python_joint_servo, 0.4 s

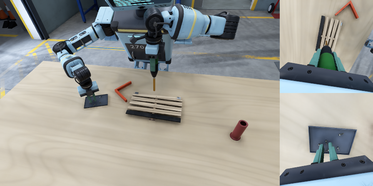R joints 97 54 -76 111 75 -90 18, 475 -267 28, 0 0 -100, -61 79 0, 16. L joints 146 32 -87 101 114 -101 -18, 461 123 316, 1 0 -100, -100 1 -1, 37. Torso joints 353. Base. Camera 1078 236 767, -68 -21 -70, -23 97 -7
right.servo_j([1.701, 0.944, -1.326, 1.946, 1.316, -1.574, 0.313])
right.gripper.move(0.016)
left.servo_j([2.546, 0.551, -1.515, 1.760, 1.996, -1.766, -0.314])
left.gripper.move(0.037)
torso.move(0.353)
base.move(0.000, 0.000, 0.000)

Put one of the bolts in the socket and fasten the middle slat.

right.servo_j([1.710, 0.945, -1.349, 1.942, 1.316, -1.557, 0.360])
right.gripper.move(0.010)
left.servo_j([2.547, 0.547, -1.515, 1.756, 1.998, -1.772, -0.314])
left.gripper.move(0.000)
